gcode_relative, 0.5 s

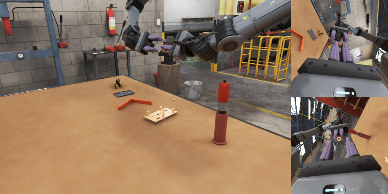R 325 -33 320, -3 100 1, 50 2 -87, 40. L 321 26 321, 3 -100 0, -50 -1 87, 12. Base. Camera 819 714 400, -47 -82 -33, -86 51 -4

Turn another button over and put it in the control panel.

T1 G91 G1 X0.0 Y0.0 Z0.0 A0.0 B0.0 C0.0 S32.5
T2 G91 G1 X0.0 Y0.0 Z0.0 A0.0 B0.0 C0.0 S9.5
